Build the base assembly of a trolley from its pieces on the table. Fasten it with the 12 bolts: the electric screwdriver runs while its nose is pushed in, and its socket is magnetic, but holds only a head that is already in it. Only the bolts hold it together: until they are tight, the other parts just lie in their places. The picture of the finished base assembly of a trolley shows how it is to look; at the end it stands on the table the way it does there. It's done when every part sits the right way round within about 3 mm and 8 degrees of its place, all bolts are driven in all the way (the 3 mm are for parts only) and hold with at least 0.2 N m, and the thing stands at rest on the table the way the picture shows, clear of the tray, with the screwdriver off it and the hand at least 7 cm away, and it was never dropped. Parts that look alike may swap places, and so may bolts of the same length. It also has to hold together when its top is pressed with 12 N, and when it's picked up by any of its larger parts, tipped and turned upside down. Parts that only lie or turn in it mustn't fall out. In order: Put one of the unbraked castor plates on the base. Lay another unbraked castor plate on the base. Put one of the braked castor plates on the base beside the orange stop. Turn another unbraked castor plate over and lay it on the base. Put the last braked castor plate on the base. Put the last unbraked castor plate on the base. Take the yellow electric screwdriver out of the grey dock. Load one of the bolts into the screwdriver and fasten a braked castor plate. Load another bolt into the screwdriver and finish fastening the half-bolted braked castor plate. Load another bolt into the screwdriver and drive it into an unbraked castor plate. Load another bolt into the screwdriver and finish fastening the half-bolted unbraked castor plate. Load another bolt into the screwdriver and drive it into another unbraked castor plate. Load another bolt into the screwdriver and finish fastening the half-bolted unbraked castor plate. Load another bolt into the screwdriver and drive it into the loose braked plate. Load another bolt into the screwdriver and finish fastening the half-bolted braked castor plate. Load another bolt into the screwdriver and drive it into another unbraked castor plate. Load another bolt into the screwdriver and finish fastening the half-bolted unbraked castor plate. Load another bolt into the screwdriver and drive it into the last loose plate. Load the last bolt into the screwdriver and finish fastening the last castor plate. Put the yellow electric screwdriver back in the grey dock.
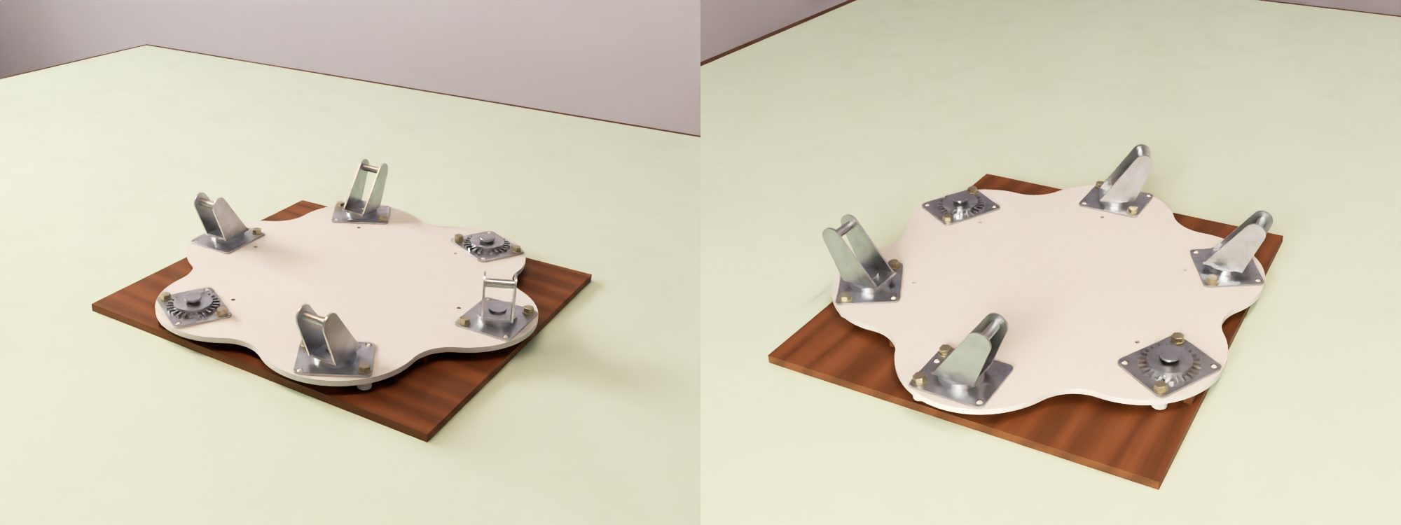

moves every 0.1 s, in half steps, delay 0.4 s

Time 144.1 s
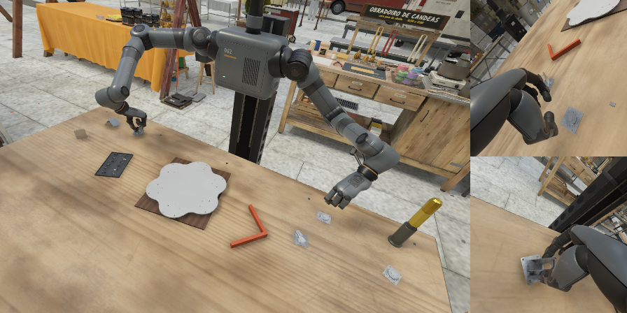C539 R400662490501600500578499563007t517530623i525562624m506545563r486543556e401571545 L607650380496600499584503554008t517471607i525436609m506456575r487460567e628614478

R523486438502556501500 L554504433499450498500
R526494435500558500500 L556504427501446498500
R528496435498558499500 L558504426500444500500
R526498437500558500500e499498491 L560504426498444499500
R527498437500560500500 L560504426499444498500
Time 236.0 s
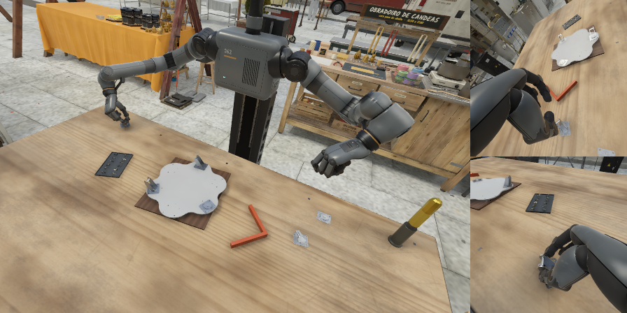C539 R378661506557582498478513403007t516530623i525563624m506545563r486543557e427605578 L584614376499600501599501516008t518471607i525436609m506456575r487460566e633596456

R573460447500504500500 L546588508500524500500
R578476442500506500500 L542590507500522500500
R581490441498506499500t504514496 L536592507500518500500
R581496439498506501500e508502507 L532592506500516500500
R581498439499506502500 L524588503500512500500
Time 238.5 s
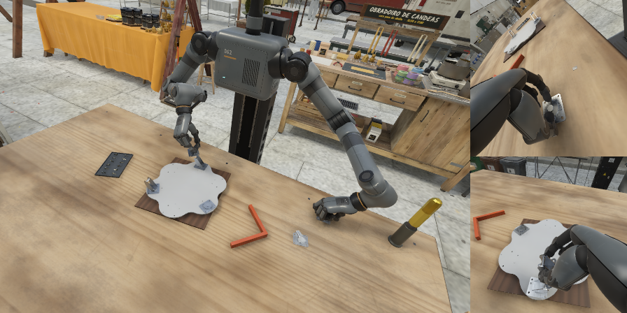C539 R481641431550586485453512412007t517530623i525562625m506545563r486543557e436630536 L605671380497600502598503478009t517471607i525436609m506456575r487460566e625610457

R560552455498504499500
R538558472
R518558489
R505546497500502500500
R500530500
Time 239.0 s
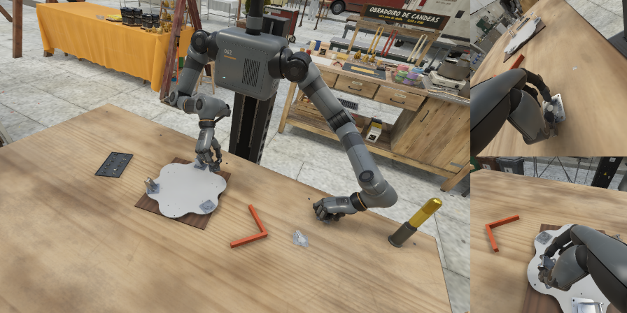C539 R501646416548586484450512414007t517530623i525562625m506545563r486543557e448633520 L605671380497600502598503478009t517471607i525436609m506456575r487460566e625610457

R498514501
R498504501
hold
hold
hold
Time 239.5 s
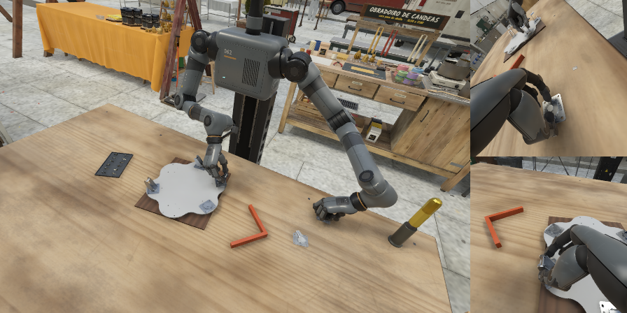C539 R507659412548586482448512415007t517530623i525562625m506545563r486543557e453635519 L605671380497600502598503478009t517471607i525436609m506456575r487460566e625610457

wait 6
R500502500499496504500
R498504499498496508500
R498504499498498506500
R500504500
R500506500t504515496
R498508499
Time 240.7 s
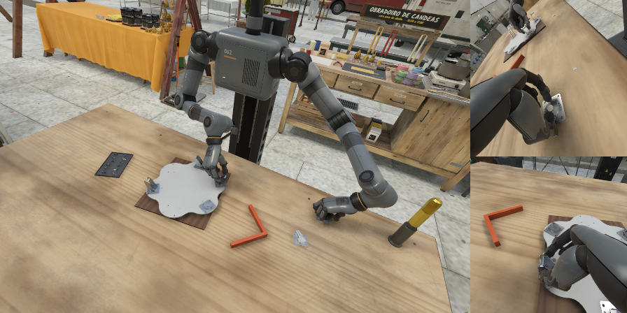C539 R506660412547587483449511415007t517530623i525562625m506545563r486543557e452635519 L605671380497600502598503478009t517471607i525436609m506456575r487460566e625610457

hold
hold
R500506500
hold
hold
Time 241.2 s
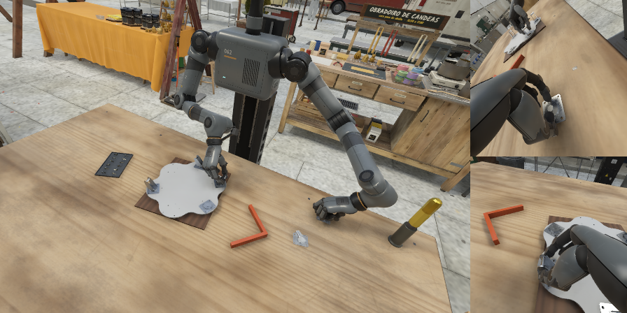C539 R506661412545587482449508414007t517530623i525562624m506545563r486543557e452635519 L605671380497600502598503478009t517471607i525436609m506456575r487460566e625610457

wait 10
Rt503515496
hold
hold
hold
L500502500
L500506500
L500506500
L500504500
Ri499486495 L500504500
L500506500
R500500500500500500500 L500500500
hold
Lt500500501
hold
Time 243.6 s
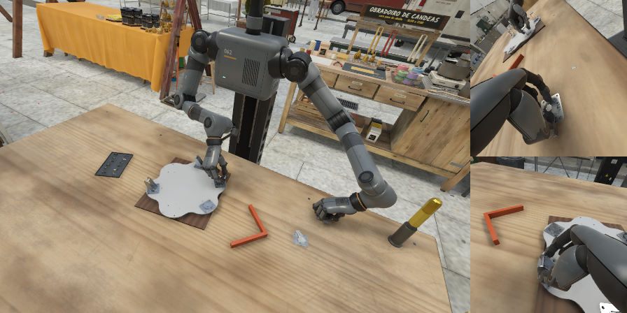C539 R506661412545587482449508414007t517530623i525562624m506545563r486543557e452635519 L605672380497600502597503478008t517471607i525436609m506456575r487460566e625610457

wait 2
Lt499500501
Lt500498500i500503500
Lt500499499i500502499
Lt501497498i500504498m500500498r500500498
Lt501496498i500504498m500500497r500500497
Lt500497499m500500497r500500497
Lt500498500m500500497r500500497
L498500499t500498500i500502500m500500497r500500497
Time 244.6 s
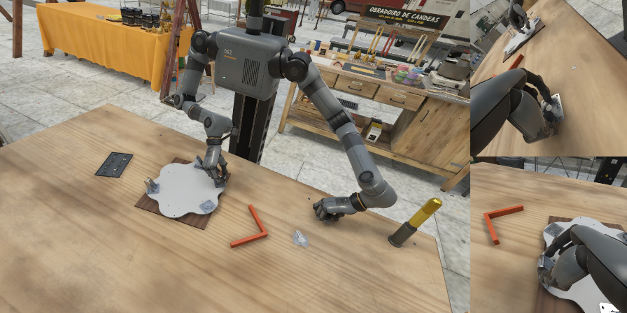C539 R506661412545587482449508414007t517530623i525562624m506545563r486543557e452635519 L605672380497600502598503478006t517470607i525438609m506456575r487460566e625610457

L498502499t500498500m500500497r500500497
Lm500500497r500500497
L500502500t500498500i500502500m500500497
Lm500500497r500499498
Lt500497500m500500497
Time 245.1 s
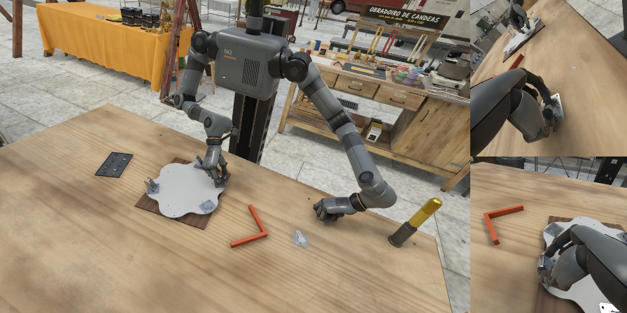C539 R506661412545587482449508414007t517530623i525562624m506545563r486543557e452635519 L605672380497600502598503478000t518466606i525442607m506456570r487460562e625610457

Lt500498500i500502499r500499499
Lm500499500r500499500
L500502500t500498500m500500501
hold
hold
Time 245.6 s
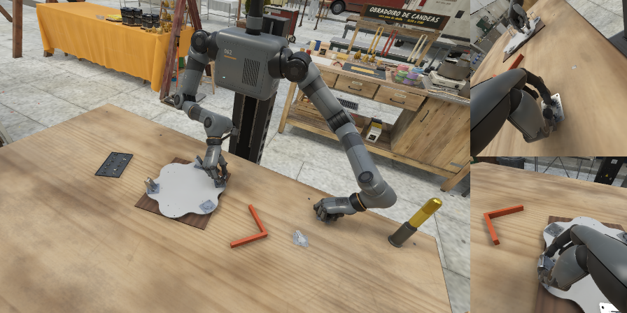C539 R506661412545587482449508414007t517530623i525562624m506545563r486543557e452635519 L605672380497600502598503478000t518465606i525443608m506456565r487459558e625610457

Lr500500501
hold
Li500503499
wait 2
Rt502515496
Le485516500
L500500500
Rt503514496i499488496 L500494500t500497499i500503498r500500499
L500490500
L500486500t500496499i499504498m500500499
L500486500m500499499r500499499
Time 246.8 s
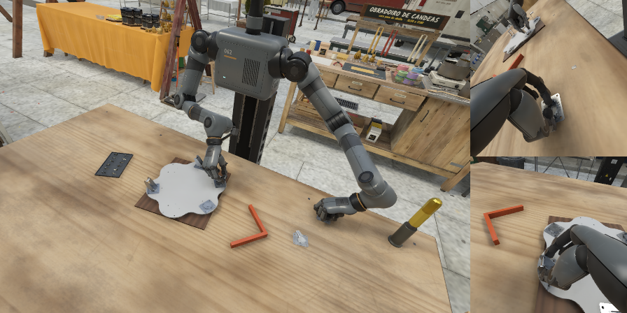C539 R506661412545587482449508414002t517533623i525559624m506545563r486543557e452635519 L605672380497600502598503478000t518465606i525443608m506456566r487458559e624611457

Lm500499498
Lr500499499
Lr500500499
hold
hold
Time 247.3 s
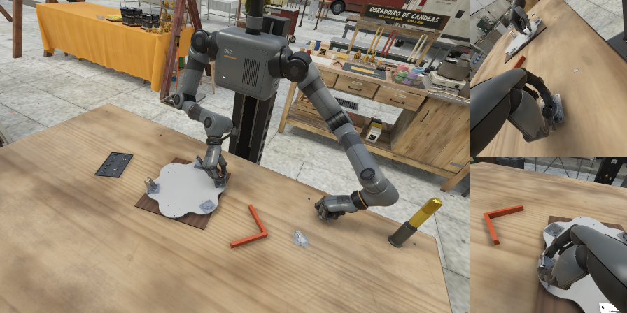C539 R506661412545587482449508414002t517533623i525559624m506545563r486543557e452635519 L605669380497600502597503478000t517464607i525444608m506455565r487458558e624611457

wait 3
Lt502496498
hold
hold
Rt502513495
hold
Rt502513496
hold
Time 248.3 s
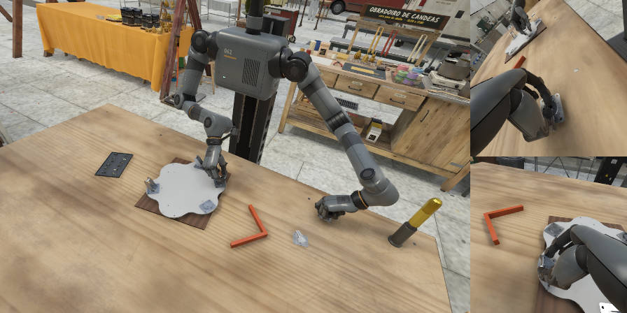C539 R506661412545587482449508414002t517533623i525559624m506545563r486543557e452635519 L605669380497600502598503478000t517464607i525444608m506455564r486457557e624611457

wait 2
Rt501508498i499493498 L500492500
Rt500501500i500499500 L498478501
Rt500499500i500501500 L495466503
Rt500499500i500502500 L493456504
R500494500t500498500i500502500 L484450505500496500500
R500476500t500498500i500502500 L470448510500492500500
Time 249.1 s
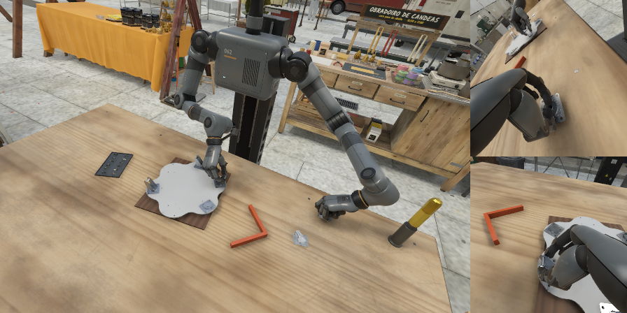C539 R506661412545587482449508414003t517532623i525559624m506545563r486543557e452635519 L605668380497600502597503478000t518464607i525444608m506455564r486457557e624611457

R498454499t501492500i501508500m500499504r500499503 L456452514502490499500
R496434501t500487500i501514500m500499507r500498506 L445460517502488499500t500496499i500503499
R477430506501500502500t500488500m500499507r500498507 L438470519500486500500
R448440513504498507500m500500506r500499506 L435482522500486500500i500503499
R421452520503498509500i500503500m500500505r500499504e452486506 L431488521501484498500t501496498i500504498
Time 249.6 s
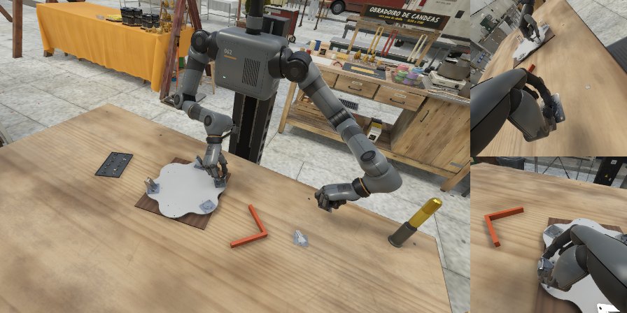C539 R506657412545587482449508414008t516529623i525563624m506545564r486543557e452635519 L599655382498600501598503482000t518464607i525444608m506455564r486457557e627610461

R409466523503498509500 L430494523501484498500
R409476525505498512500 L430496523500484500500
R409478525505500512500 L430500523502484501500
R409480525505500512500 L431500521502484501500
R409480525505498512500e453476530 L431500521500484500500
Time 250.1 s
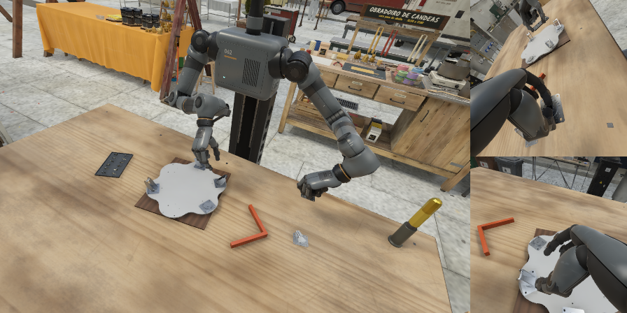C539 R493642415541590484450507414027t517516623i526577625m506543574r487540566e446632517 L582649387499600502600501496000t517463607i525445608m506455564r486457557e627613466

R409480525505498512500 L432500523501486498500
R406480526505498512500 L432500523501486498500
R407480524505498512500 L433498521500484500500
R409480523505498512500 L432498523500484500500
R409482523505500512500 L432500523500484500500
